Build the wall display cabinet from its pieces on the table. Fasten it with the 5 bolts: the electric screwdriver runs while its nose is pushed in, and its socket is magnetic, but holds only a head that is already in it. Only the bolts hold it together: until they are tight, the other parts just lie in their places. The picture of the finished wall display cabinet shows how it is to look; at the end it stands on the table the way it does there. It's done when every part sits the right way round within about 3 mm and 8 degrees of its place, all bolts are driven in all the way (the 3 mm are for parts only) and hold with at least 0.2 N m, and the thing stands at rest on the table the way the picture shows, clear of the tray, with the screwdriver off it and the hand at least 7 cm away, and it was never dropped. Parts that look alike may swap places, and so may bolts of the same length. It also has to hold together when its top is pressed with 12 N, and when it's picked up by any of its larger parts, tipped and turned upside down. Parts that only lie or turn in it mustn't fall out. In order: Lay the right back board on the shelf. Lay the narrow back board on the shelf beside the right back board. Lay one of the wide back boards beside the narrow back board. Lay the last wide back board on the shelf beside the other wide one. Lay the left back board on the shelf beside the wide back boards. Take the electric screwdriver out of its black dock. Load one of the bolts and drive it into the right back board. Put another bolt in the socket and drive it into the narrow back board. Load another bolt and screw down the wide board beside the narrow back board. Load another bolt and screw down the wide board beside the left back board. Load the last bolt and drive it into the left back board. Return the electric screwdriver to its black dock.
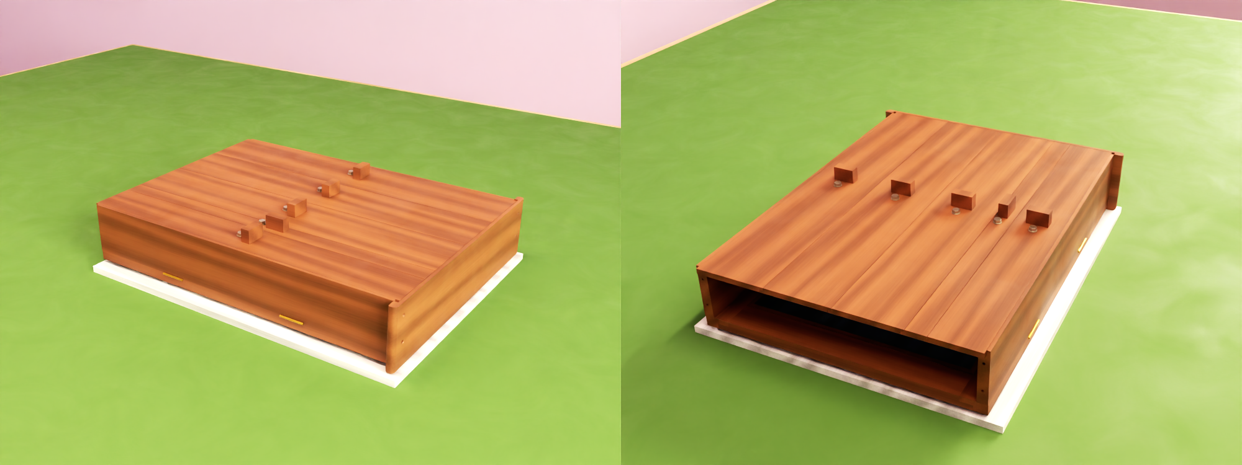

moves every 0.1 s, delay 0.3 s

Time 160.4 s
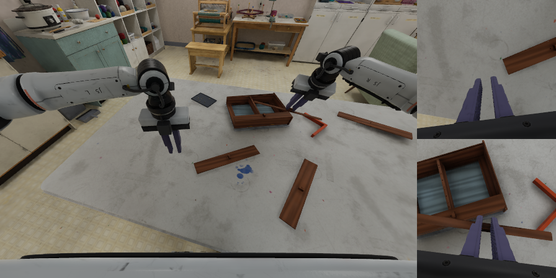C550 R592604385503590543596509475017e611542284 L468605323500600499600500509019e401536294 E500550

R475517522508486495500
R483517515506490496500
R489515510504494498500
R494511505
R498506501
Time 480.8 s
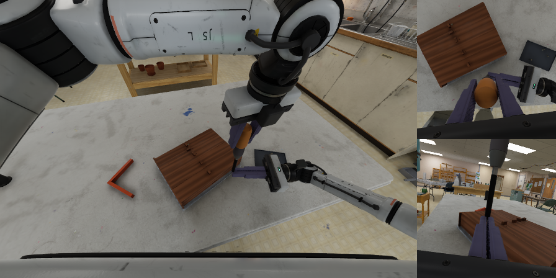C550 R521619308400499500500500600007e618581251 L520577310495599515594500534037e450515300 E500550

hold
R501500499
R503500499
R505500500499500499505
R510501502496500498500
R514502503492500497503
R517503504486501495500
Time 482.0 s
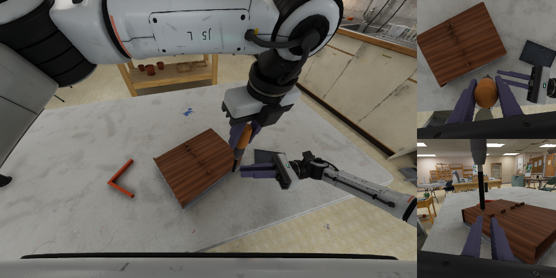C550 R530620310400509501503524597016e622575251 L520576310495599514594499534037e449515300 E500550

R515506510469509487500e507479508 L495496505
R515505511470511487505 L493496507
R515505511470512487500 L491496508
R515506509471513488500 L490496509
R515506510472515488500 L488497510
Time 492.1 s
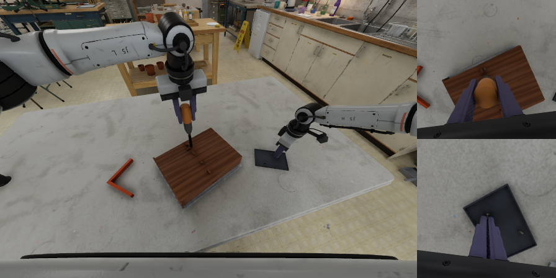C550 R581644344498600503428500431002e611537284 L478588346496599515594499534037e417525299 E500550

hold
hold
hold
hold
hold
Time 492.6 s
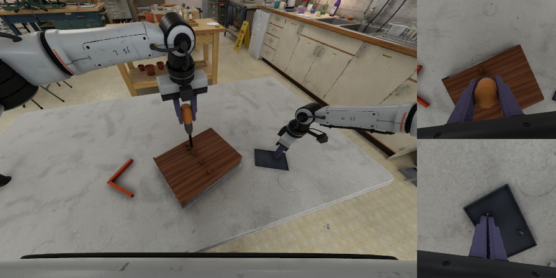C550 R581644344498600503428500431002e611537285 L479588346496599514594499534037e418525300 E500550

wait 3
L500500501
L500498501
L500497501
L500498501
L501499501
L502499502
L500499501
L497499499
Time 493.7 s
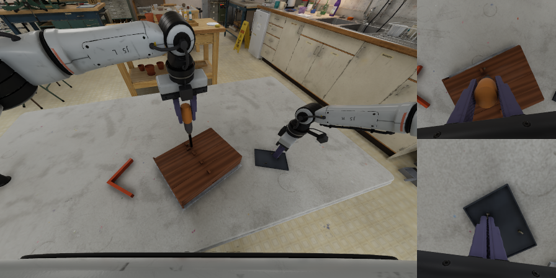C550 R581644344498600503428500431002e611537284 L479588346495599515594499534037e418525300 E500550

L497499498
L501499497
L504499499
L503499503
L499499503
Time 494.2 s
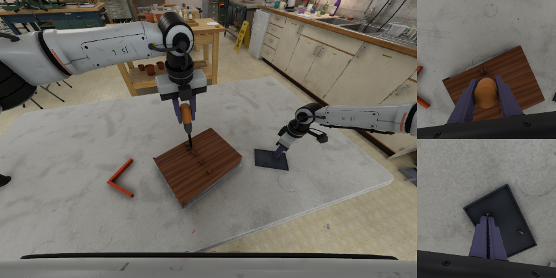C550 R581644344498600503428500431002e611537284 L478588346496599515594499534037e417525299 E500550

L496500499
L498500497
L503500498
L504500500
L501500503500500500500
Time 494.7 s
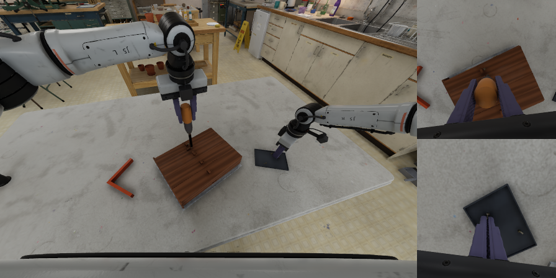C550 R581644344498600503428500431002e611537284 L478588346496599515594499534037e417525299 E500550

L498500502
L497499498
L498499497
L500500500
L501501502
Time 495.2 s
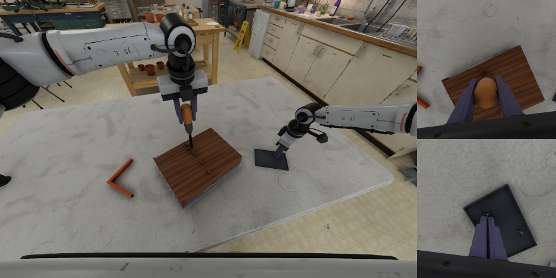C550 R581644344498600503428500431002e611537284 L479588346496599514594499534037e418525300 E500550

hold
hold
hold
hold
hold
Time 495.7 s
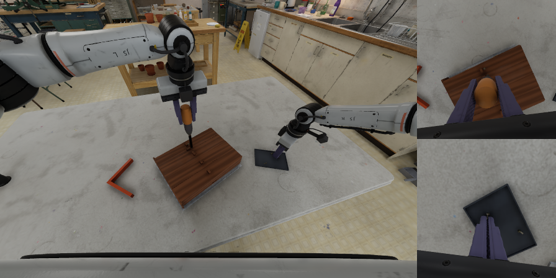C550 R581644344498600503428500431002e611537284 L478589346496599514594499534037e417525300 E500550

hold
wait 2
L501499501
L501500501
hold
L500501500
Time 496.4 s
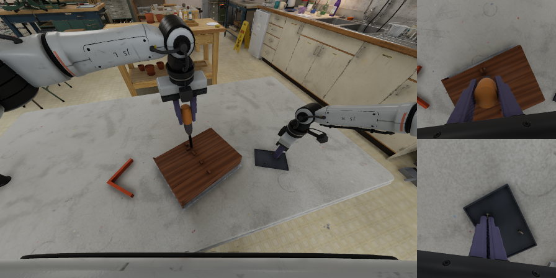C550 R581644344498600503428500431002e611537284 L478589346496599514594499534037e417525300 E500550

hold
L499500500
L498499499
hold
L500499500501500501500
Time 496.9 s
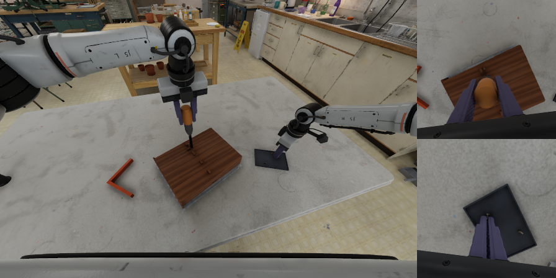C550 R581644344498600503428500431002e611537284 L479589346496599514594499534037e418526300 E500550

L501499501
L502500502
hold
L500500500
L499500499
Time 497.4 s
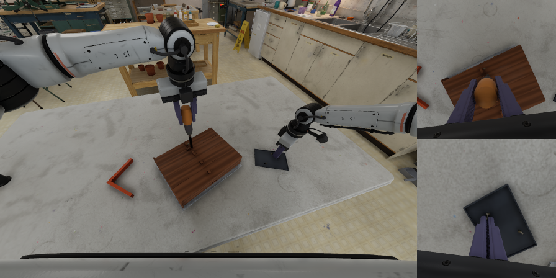C550 R581644344498600503428500431002e611537284 L479589346495599515594499534037e417526300 E500550

L498501499
hold
L500501501
L501502501
hold
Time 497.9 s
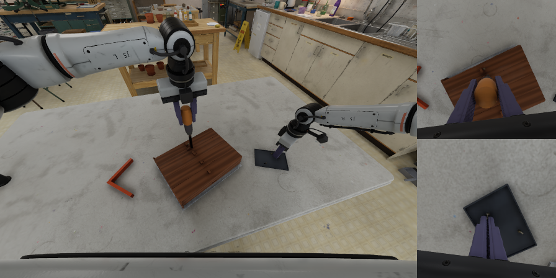C550 R581644344498600503428500431002e611537285 L479590346496599515594499534037e417526300 E500550

hold
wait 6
L500503501
L500504501
L500505501
hold
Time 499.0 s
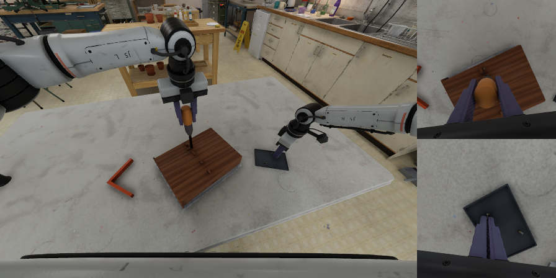C550 R581644344498600503428500431002e611537285 L479590346495599515594499534037e417526300 E500550

L500505500
hold
hold
L500504501
hold
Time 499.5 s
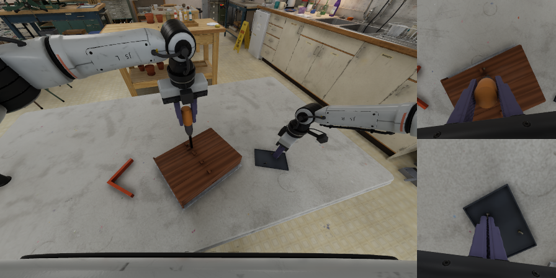C550 R581644344498600503428500431002e611537285 L479590346495599515594499534037e417526300 E500550

hold
hold
L500505501
L500506501
hold
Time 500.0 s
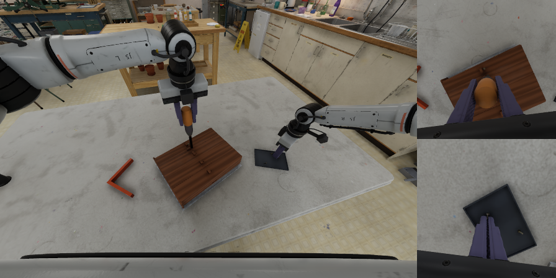C550 R581644344498600503428500431002e611537285 L479590346495599515594499534037e417526300 E500550

hold
L500506501
R501499500
R501497500 L500506501
R499494501501499501500
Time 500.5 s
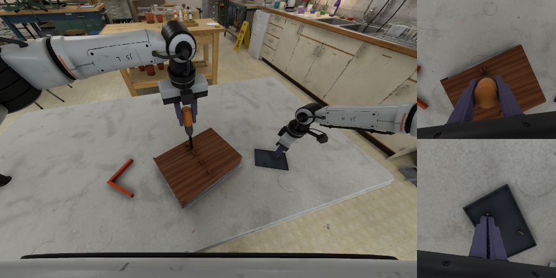C550 R581644344498600503428500431002e611537285 L479591346495599515594499534037e418526300 E500550

R497491500501497501500 L500506500
R496489499500493502500 L500507500
R493489497500487504500
R489490494500481507500
R485492492501475509500
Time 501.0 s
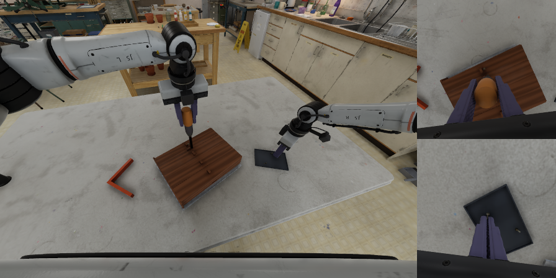C550 R580641344496600504430500428002e612536283 L479591346495599515594500534037e418527300 E500550

R483494491503472510500
R482496490505471510500
R482496490506471511500 L500507501
R481496489507470511500e508505490
R481495489509469511500
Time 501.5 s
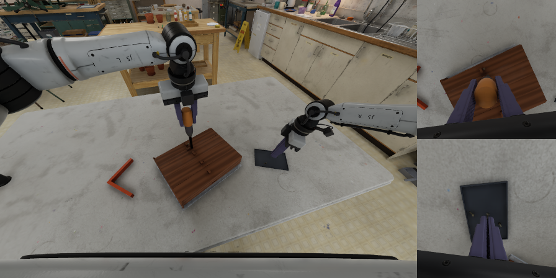C550 R573636340481598502467495406002e617537279 L479591346495599515594500534037e417527300 E500550

R480495489510469512500
R481496489511470512500
R483495490512472512500 L500507501
R483495490514474512500
R482495490515473512500
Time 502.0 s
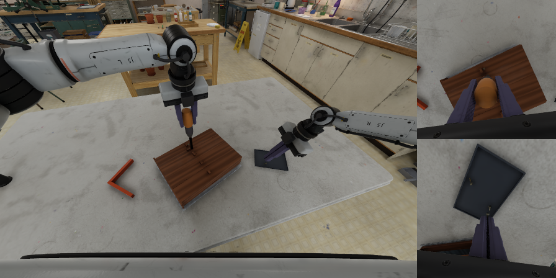C550 R562634333460592500523510403002e621541273 L479592346495599515594500534037e418527300 E500550

R481495489517473512500
R481495489518473512500
R482495490519474513500
R482494490520475513500 L500507501
R482494490521477513500
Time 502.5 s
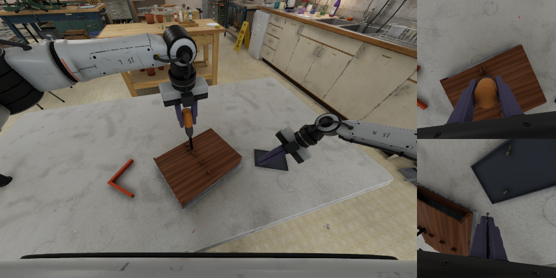C550 R552631327441581499560544433002e625547268 L479593346495599515594500535037e418527300 E500550

R483495489521479512500
R484495490522480512500
R483494490523480513500
R482494490524480513500
R482494490526481513500
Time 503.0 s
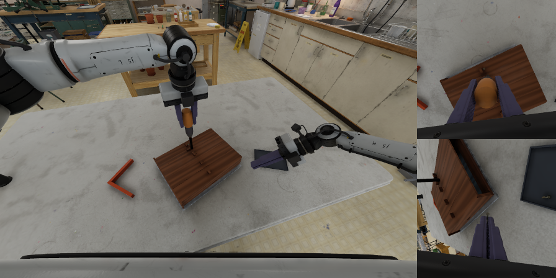C550 R543628320424565498565575485002e626553263 L479593346495599515594500534037e418527300 E500550

R482494490526483513500e499511495
R483493490526485513500
R484493491526486513500
R483494490527487513500
R483494490528489514500
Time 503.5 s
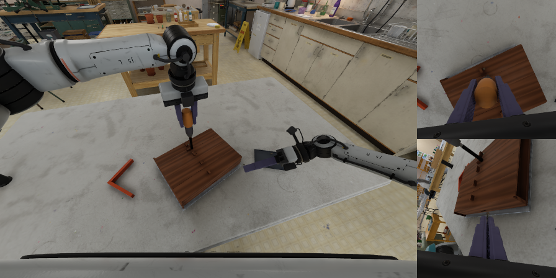C550 R534624315412547496540581543002e626560260 L479593346495599515594500534037e418527300 E500550

R484493489529490514500
R486494491526492512500
R489496493521494509500
R492497495515496507500
R495498497510497505500
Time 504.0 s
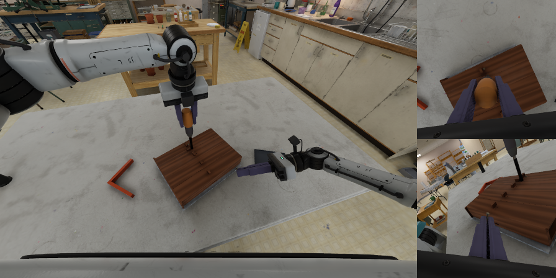C550 R525621309404526494509553584002e624568256 L479592346495599515594500534037e418527300 E500550

R497499499506498503500
hold
hold
hold
hold
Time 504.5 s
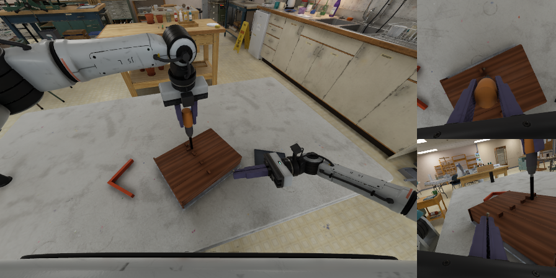C550 R522620307402517493499533594002e622573255 L479592346495599515594500534037e418527300 E500550

hold
hold
hold
hold
hold
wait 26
